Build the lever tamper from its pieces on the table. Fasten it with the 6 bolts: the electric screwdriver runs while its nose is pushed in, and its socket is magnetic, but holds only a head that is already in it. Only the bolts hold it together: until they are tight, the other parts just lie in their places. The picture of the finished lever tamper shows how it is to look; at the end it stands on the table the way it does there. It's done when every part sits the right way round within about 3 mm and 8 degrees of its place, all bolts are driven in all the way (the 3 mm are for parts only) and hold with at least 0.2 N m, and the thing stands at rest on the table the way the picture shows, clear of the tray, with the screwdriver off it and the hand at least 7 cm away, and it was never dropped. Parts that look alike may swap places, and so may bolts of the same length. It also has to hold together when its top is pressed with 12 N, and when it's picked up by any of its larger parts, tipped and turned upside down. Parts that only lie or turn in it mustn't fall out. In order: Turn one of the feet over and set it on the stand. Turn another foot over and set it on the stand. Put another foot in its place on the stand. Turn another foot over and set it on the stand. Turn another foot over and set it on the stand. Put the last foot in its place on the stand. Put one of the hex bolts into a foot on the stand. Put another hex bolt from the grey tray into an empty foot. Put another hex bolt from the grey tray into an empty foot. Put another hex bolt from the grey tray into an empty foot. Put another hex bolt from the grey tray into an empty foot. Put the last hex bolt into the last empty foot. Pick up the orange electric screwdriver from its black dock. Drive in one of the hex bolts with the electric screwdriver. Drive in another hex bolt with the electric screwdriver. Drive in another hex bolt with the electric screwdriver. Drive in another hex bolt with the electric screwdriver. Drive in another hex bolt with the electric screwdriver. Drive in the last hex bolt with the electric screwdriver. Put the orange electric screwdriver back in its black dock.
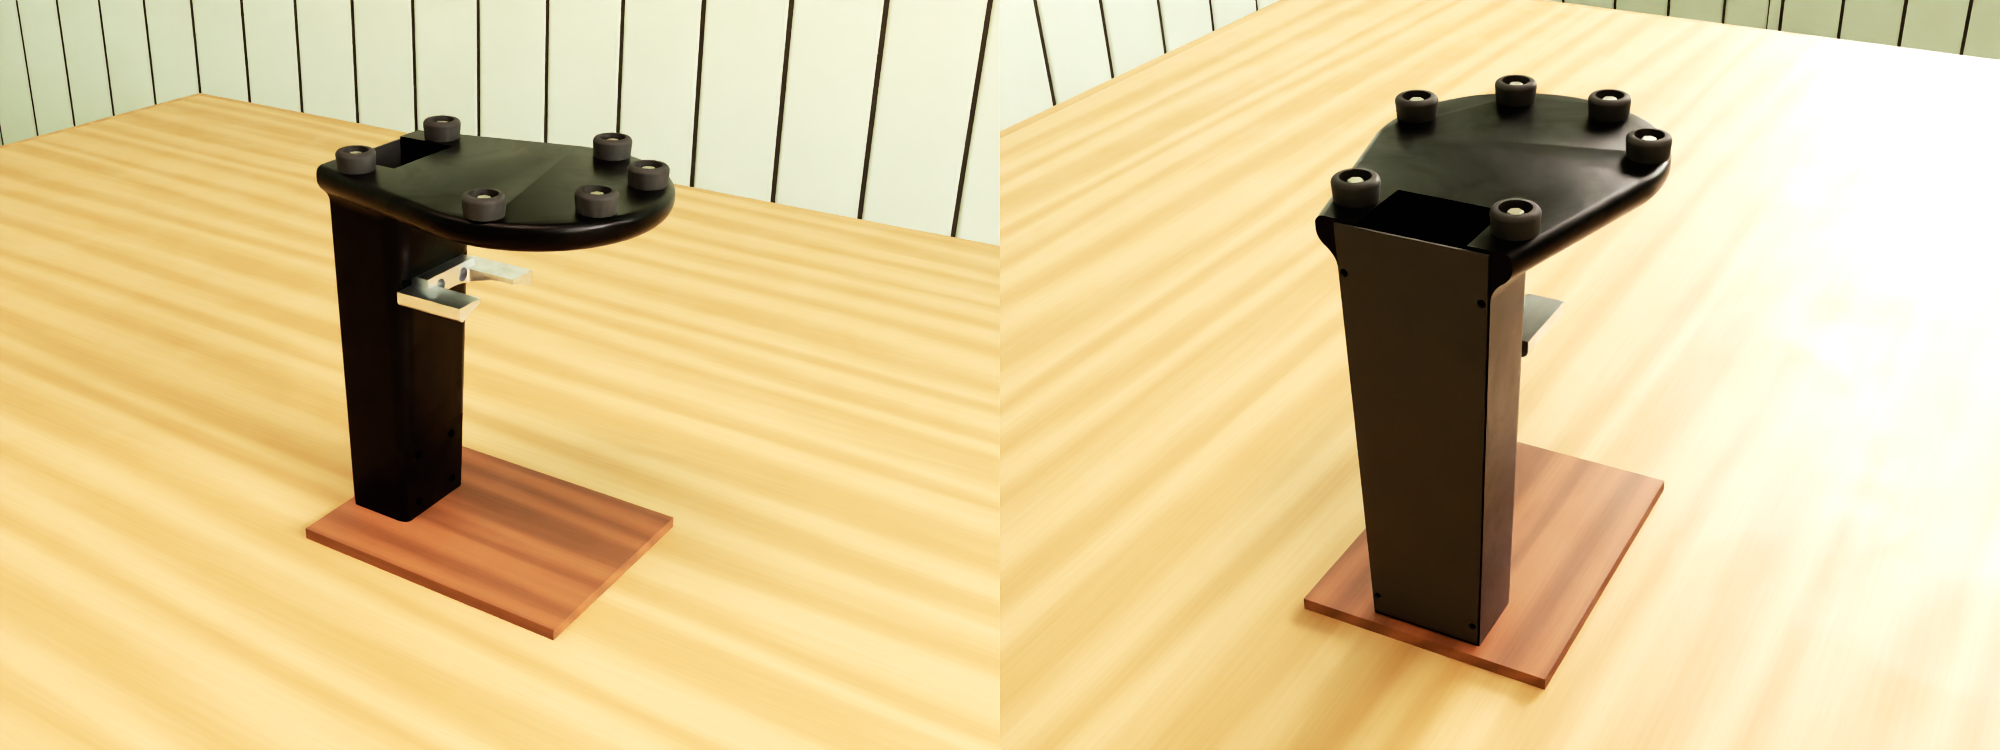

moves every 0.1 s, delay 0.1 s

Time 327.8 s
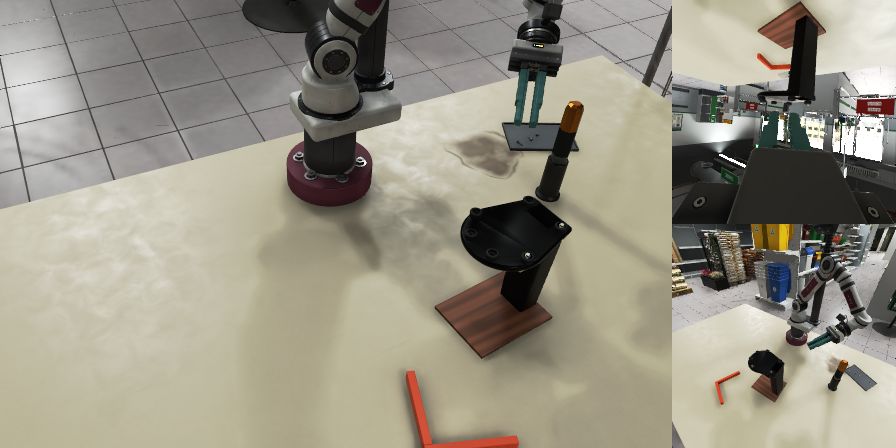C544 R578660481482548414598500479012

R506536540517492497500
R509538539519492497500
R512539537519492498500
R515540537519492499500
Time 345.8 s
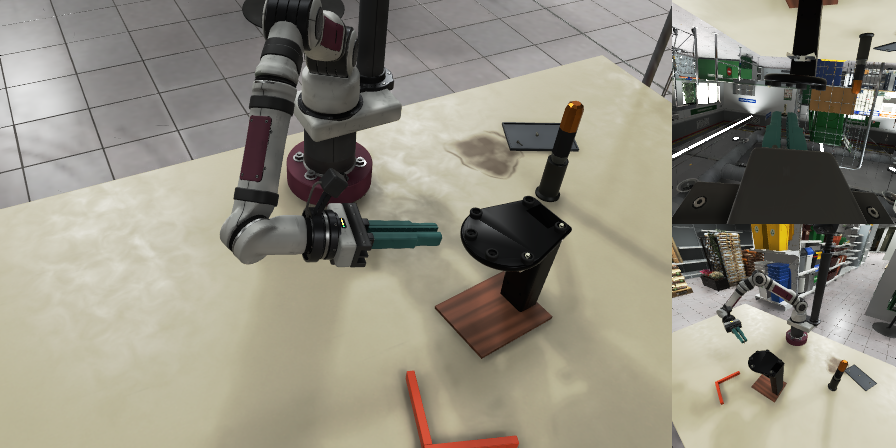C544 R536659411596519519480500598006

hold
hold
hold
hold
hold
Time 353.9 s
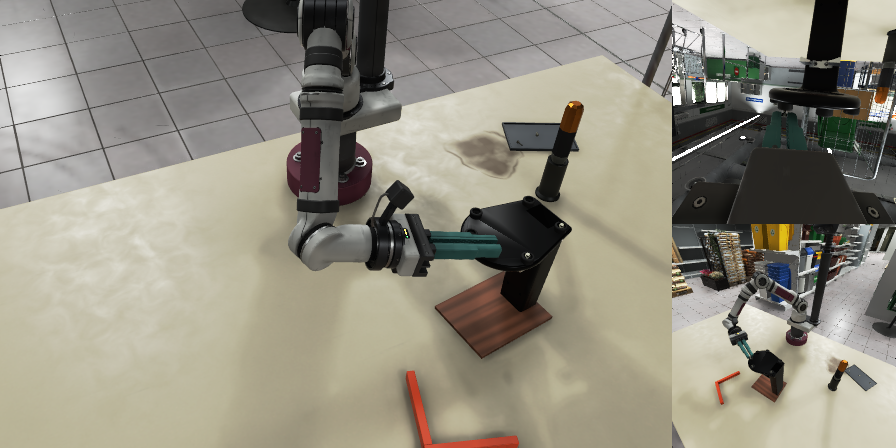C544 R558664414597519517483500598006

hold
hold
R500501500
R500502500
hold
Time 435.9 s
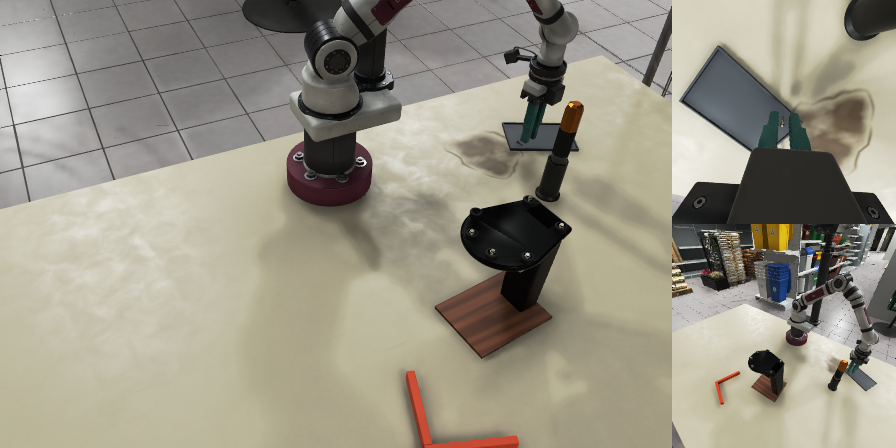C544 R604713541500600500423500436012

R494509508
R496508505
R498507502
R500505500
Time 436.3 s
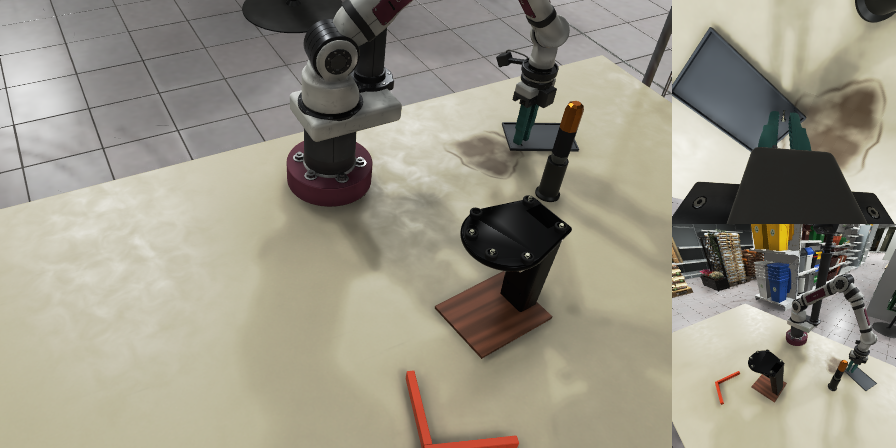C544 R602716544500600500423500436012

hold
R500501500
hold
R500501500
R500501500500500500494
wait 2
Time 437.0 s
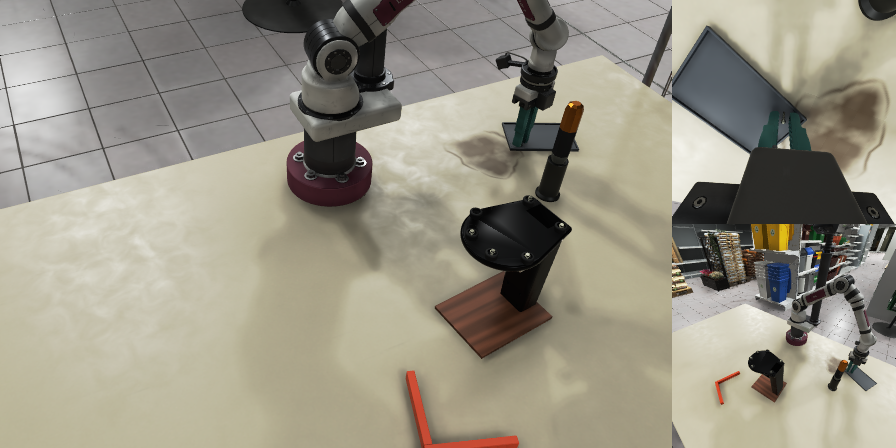C544 R602717544500600500423500436012

hold
hold
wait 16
R503501502
R505501503
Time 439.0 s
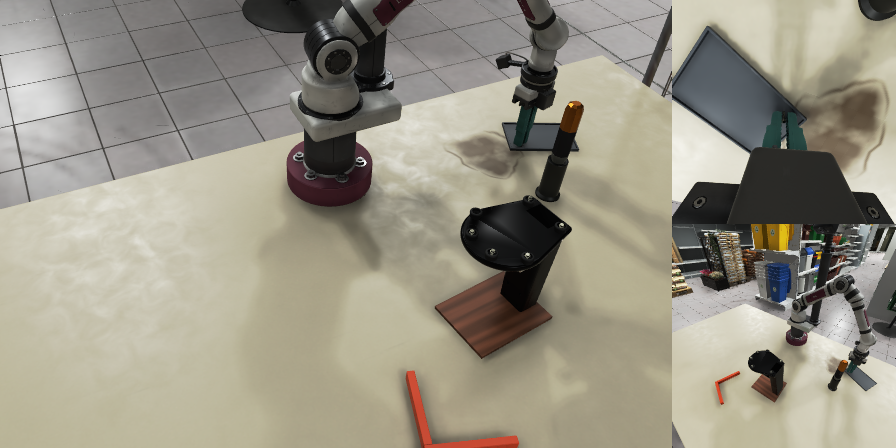C544 R602717544500600500423500436006

R505501502
R504503501
R504503501
R504503501500500499506
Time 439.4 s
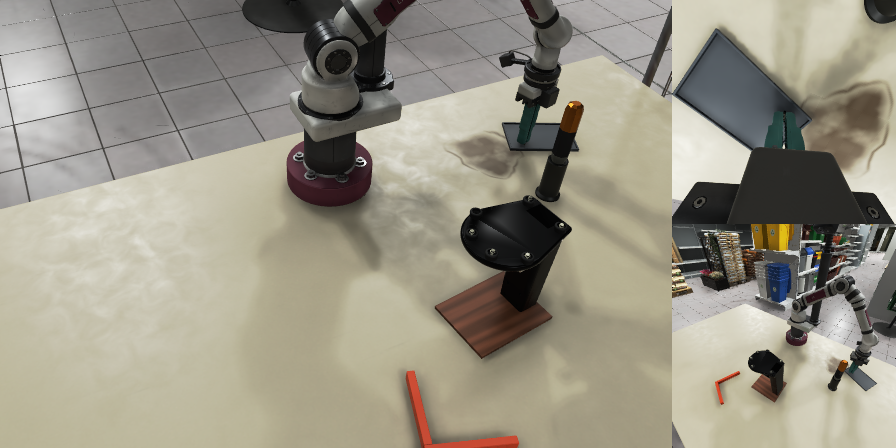C544 R604716545500600500423500436003

hold
hold
hold
R500503499500500500505
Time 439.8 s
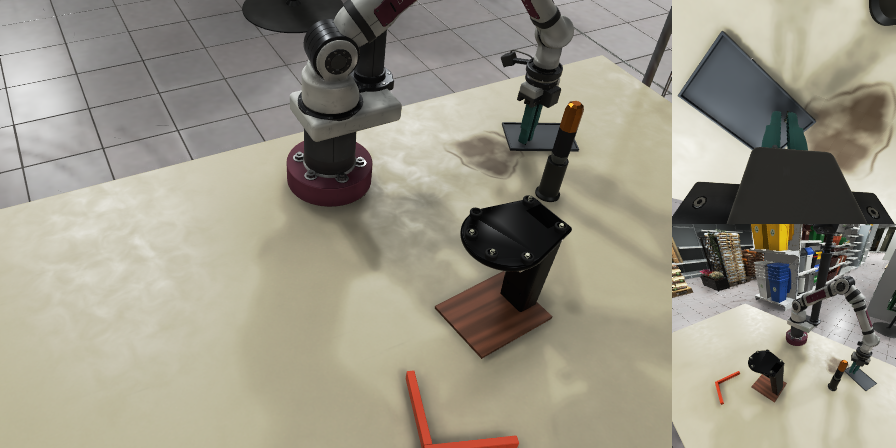C544 R605716545501600500423501436007

hold
hold
hold
hold
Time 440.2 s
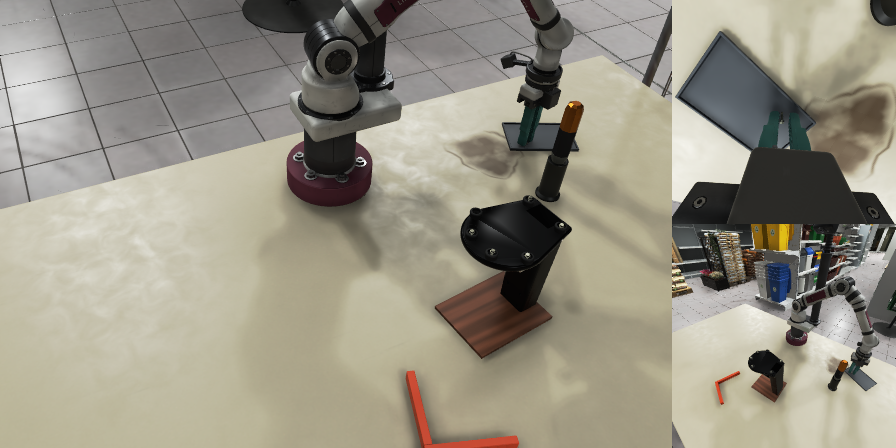C544 R605717545501600500423501436012

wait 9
R500498500
R500494500
R501491498500500500504
R504490495
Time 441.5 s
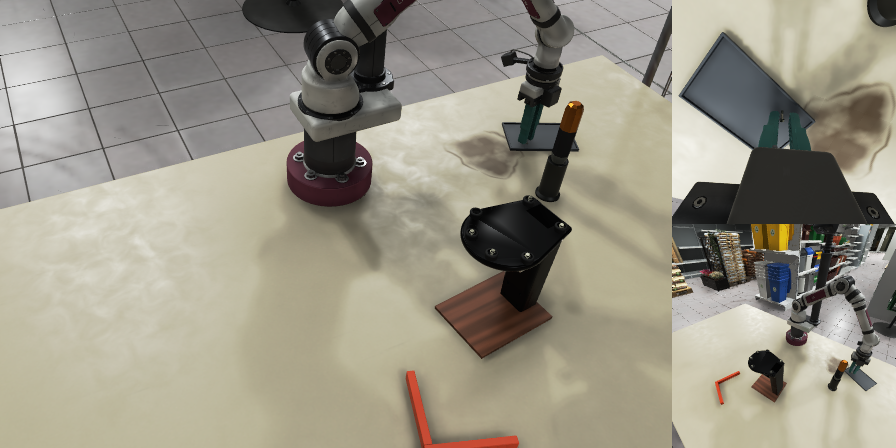C544 R605715545501600500424501436012

R505492495499500500497
R503496497
hold
R500499500
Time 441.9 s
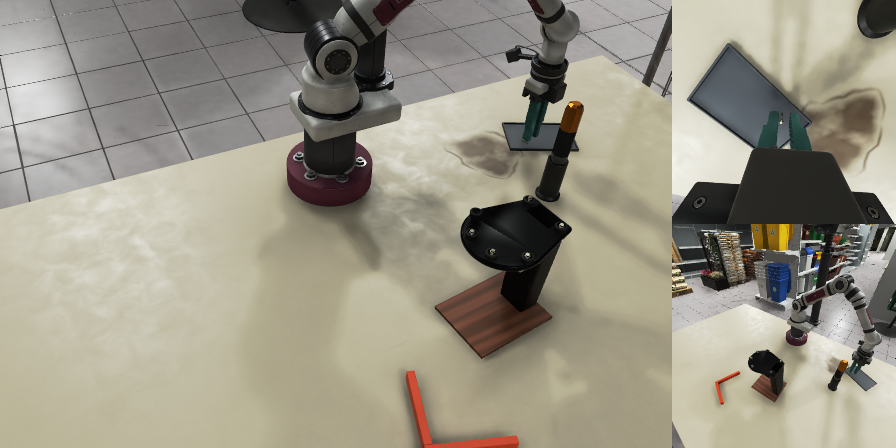C544 R607713543501600500423501436013

hold
hold
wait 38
R498502503500499500500
R495505507500497500500
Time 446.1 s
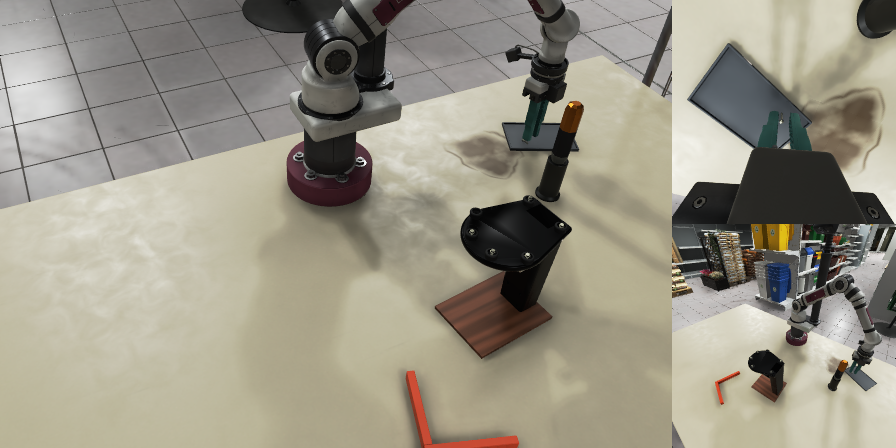C544 R607713543501600500424501436013

R494507510500496501500
R494508509501496501500
R495508506501497500500
R497508503500498500500
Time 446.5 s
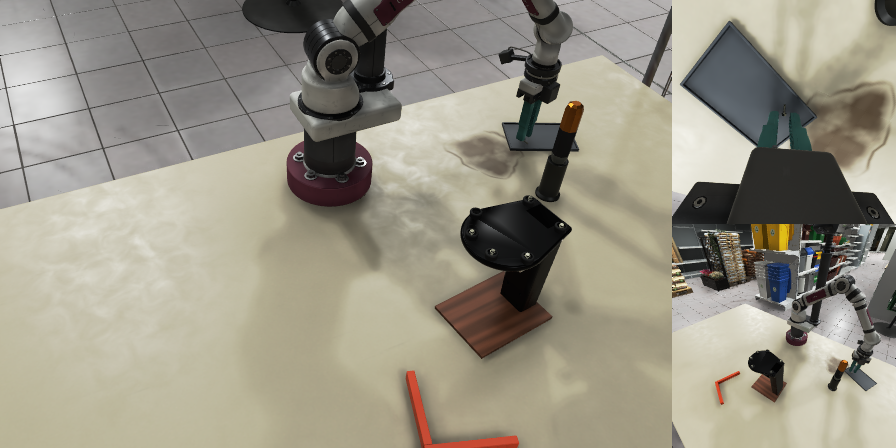C544 R604716547501600500428501431013

R499506501
R500503500
hold
R501501499
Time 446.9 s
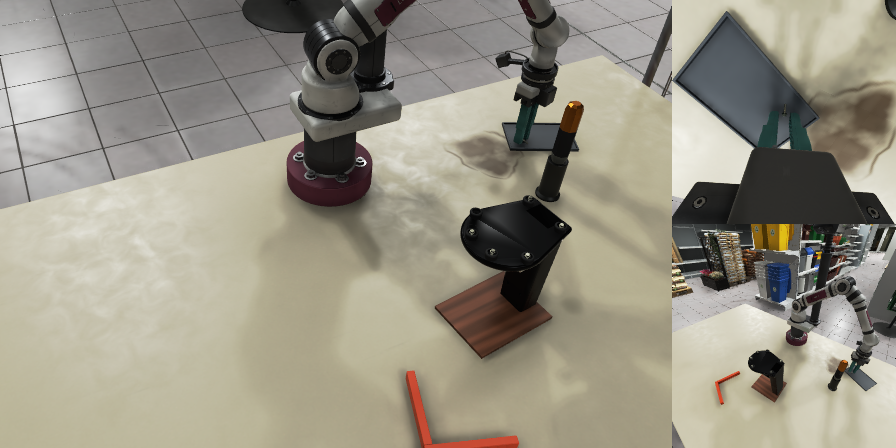C544 R603718547500600500428500431013

R501501499
R500502500
hold
hold
R500502500500500500493
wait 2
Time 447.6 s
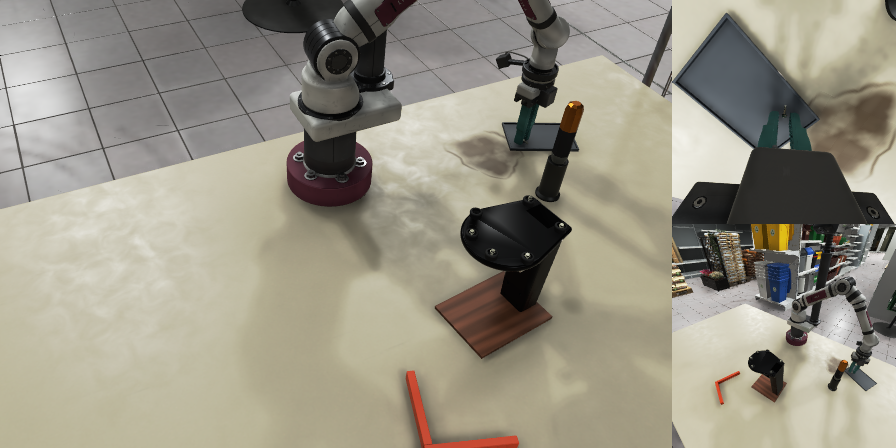C544 R604718547501600500428500431013

hold
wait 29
R499501500
R499496500
R498491498
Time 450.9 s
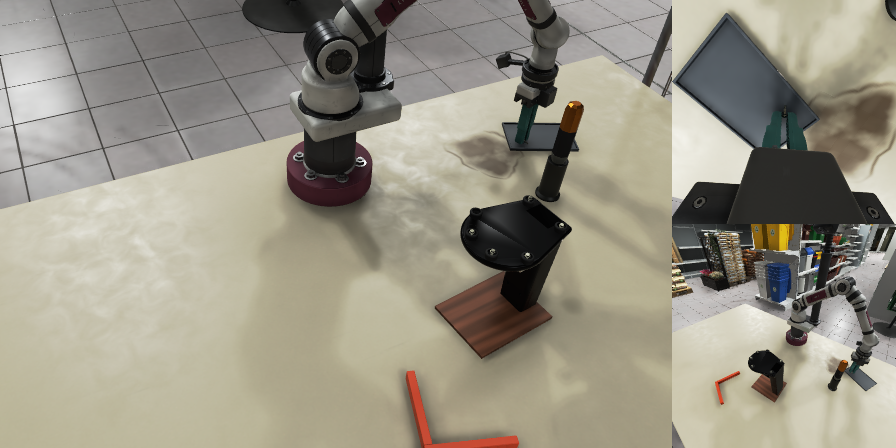C544 R604718547500600500428500431006

R494487493502497501500
R488486487503493503500
R480484479504490506500
R473482473506488508500
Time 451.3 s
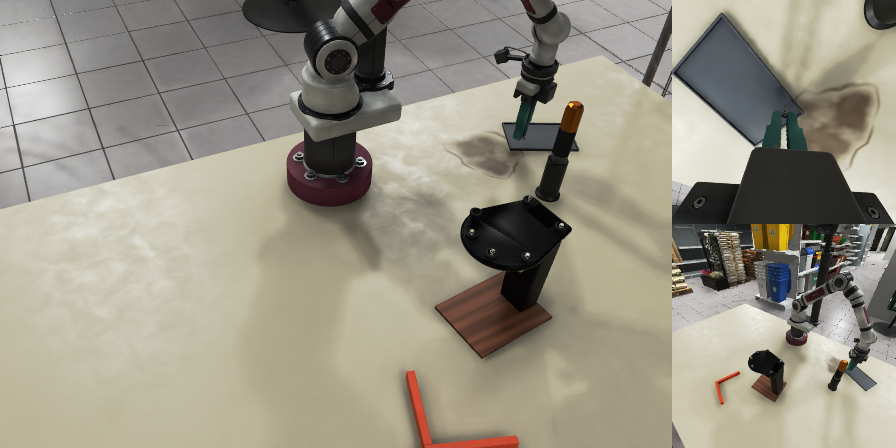C544 R598711542496600504435501424006

R470480469507486509500
R468478468506484510500
R466477468506482512500
R465477468506481514500
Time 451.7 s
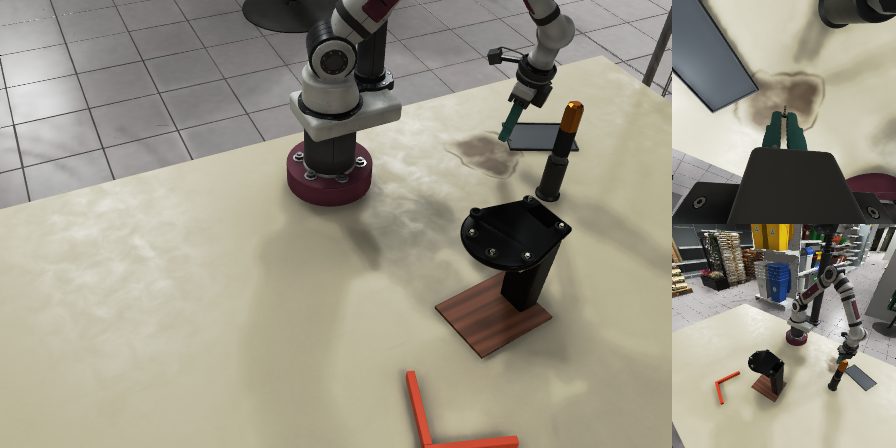C544 R587703530484598511451501413006

R464478467505480515500
R463478465504478516500
R464479466503477517500
R466479467501476518500
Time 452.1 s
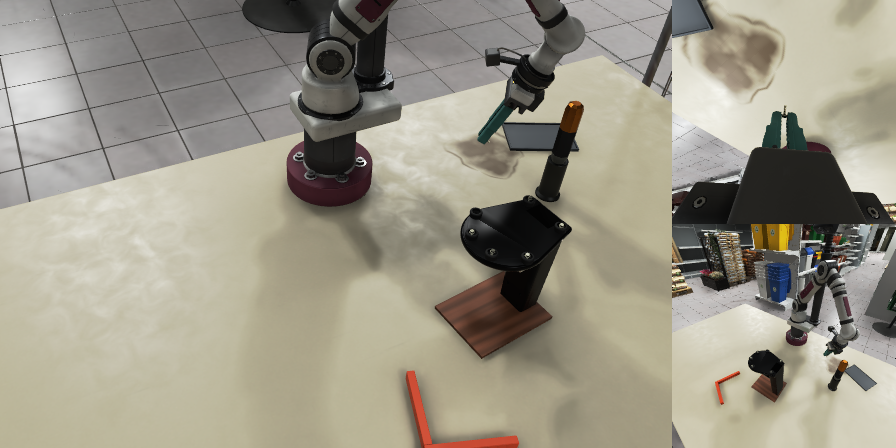C544 R570693513458590508483501401006

R470479468500476519500
R474479470499476519500
R479479471497476519500
R484479470495475519500
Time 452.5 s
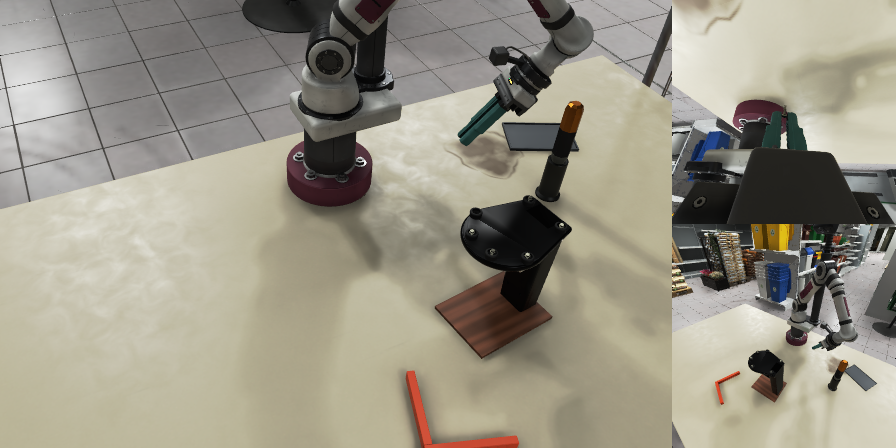C544 R559685501439579492514501401006

R489480470494476518500
R493480469493476517500
R498479467491476516500
R502479464490475516500
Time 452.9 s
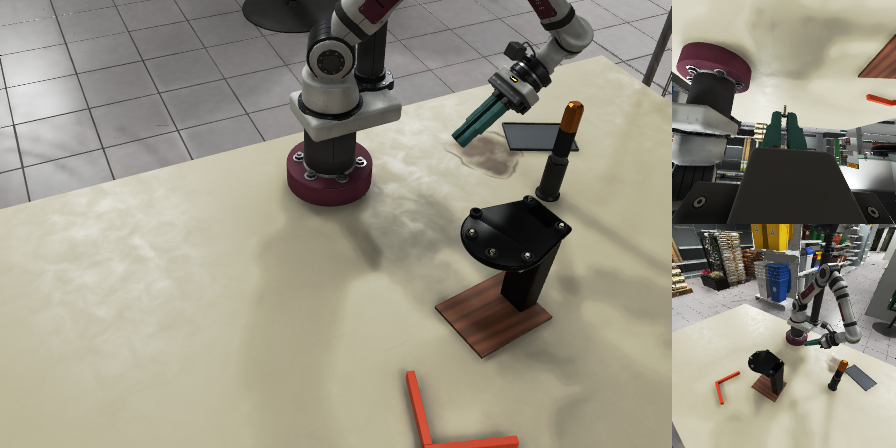C544 R555675486430557458551500414006

R506479461489475515500
R508479459488476513500
R511479457487477512500
R513480458487478510500
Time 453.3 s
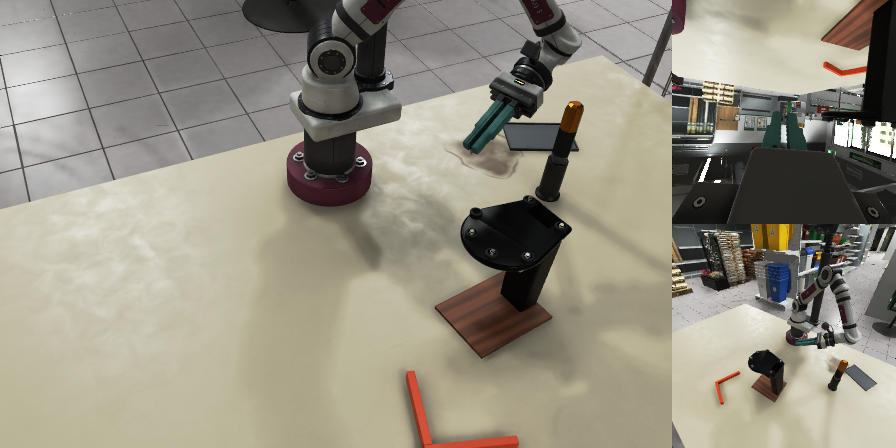C544 R559666469440535428577500436006

R513482463488481508500
R511486470490485506500
R508491479493489504500
R505494487496493502500
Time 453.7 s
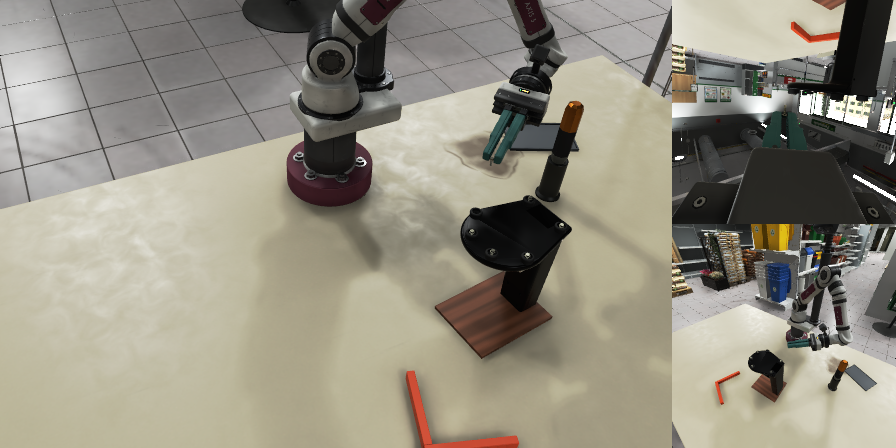C544 R563660456455519413589500455006

R502497494498496501500
hold
hold
hold
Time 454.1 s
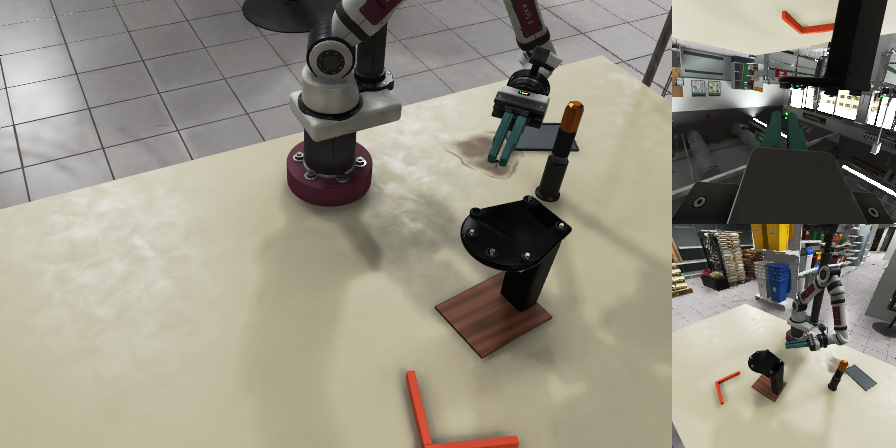C544 R564659454458518411591500458006

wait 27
R500499499
R498500495
R495501490
R491501483
R488500478
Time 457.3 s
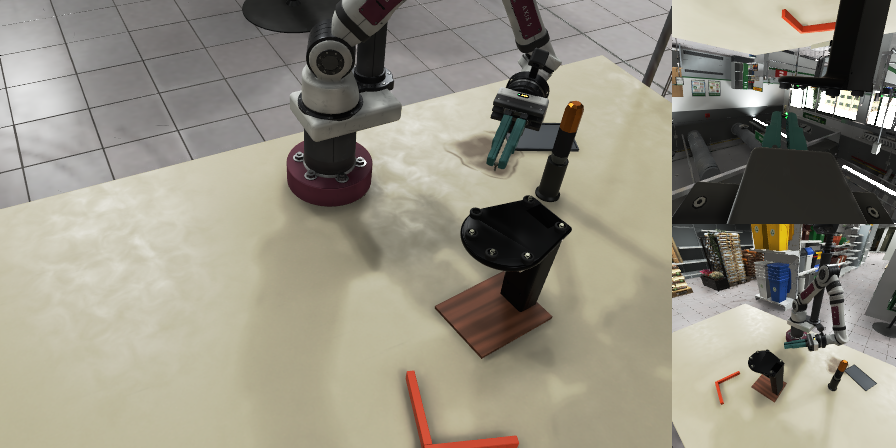C544 R562659451458518411591500458006

R487501475
R487502474
R487502475
R488503477
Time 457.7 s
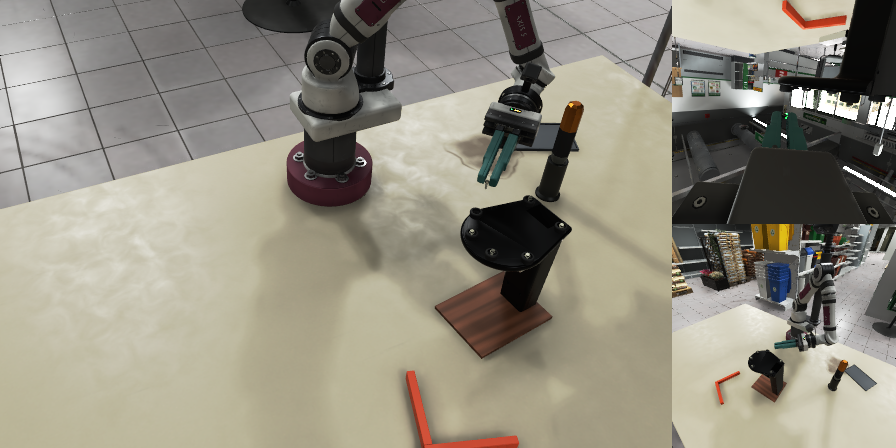C544 R557660440458518411591500458006

R492505484
R496506492
R499507497
R500507498
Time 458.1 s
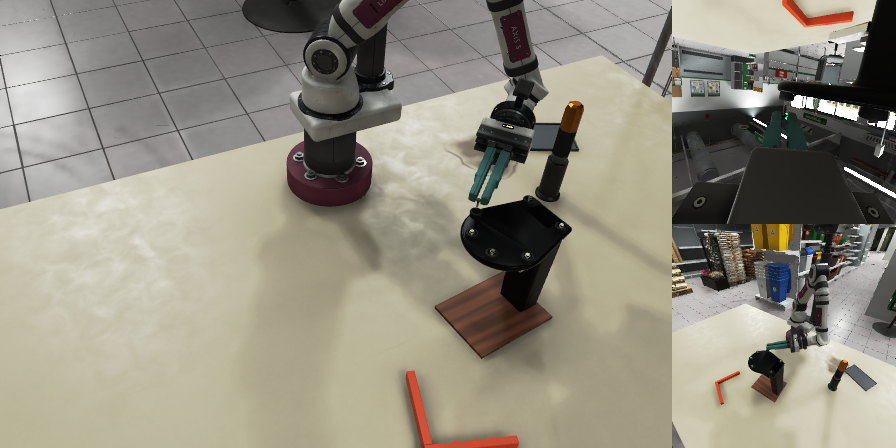C544 R554662434458517411591500458006

R500504499
R500502500
hold
R501501500
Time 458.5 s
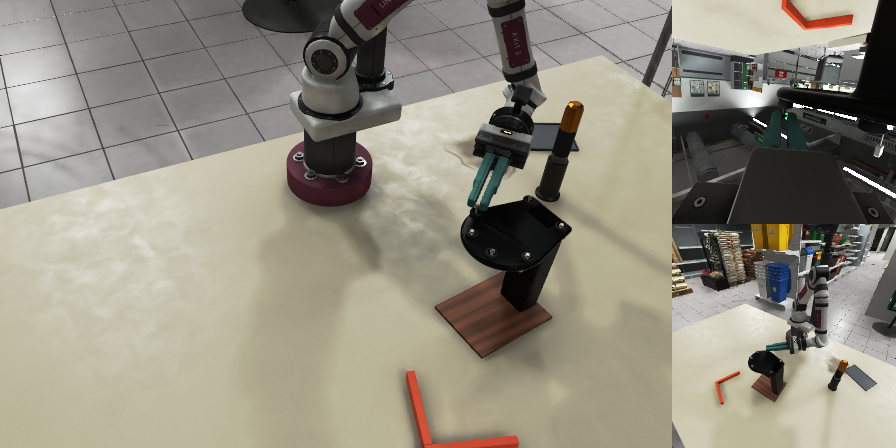C544 R554664434458517411591500458006

hold
hold
R500501500
hold
hold
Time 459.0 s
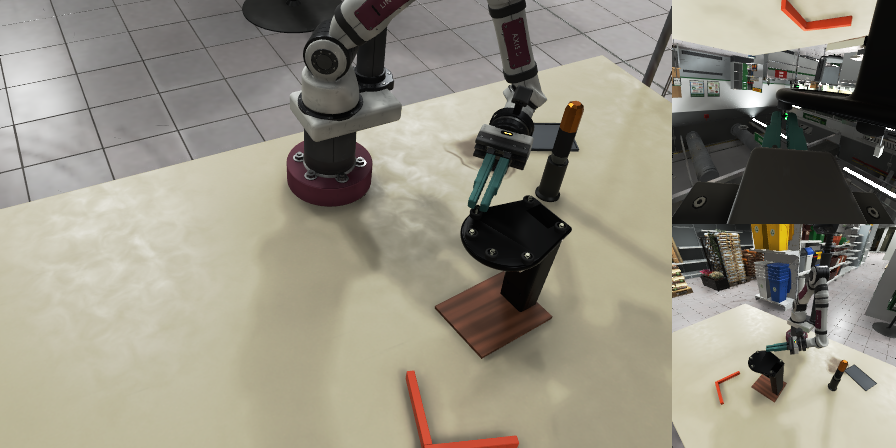C544 R554664434458517411591500458006

R500501500
hold
hold
hold
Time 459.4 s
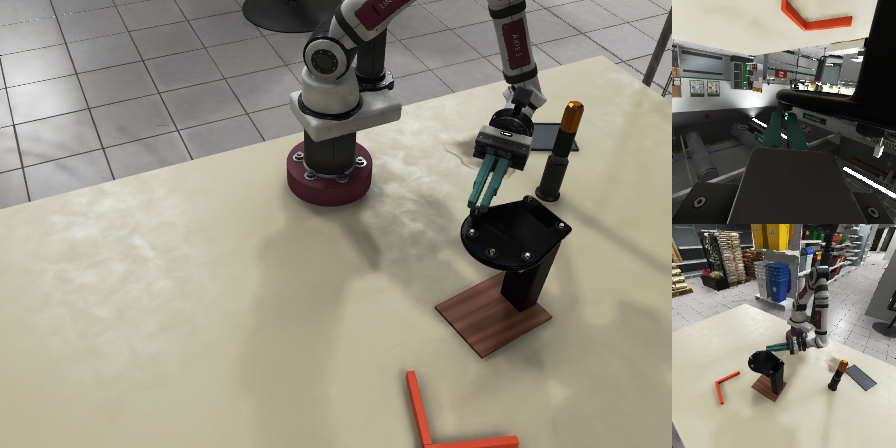C544 R554665434458517411591500458006

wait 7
R500501500
R500501501
R500501500
R500501500
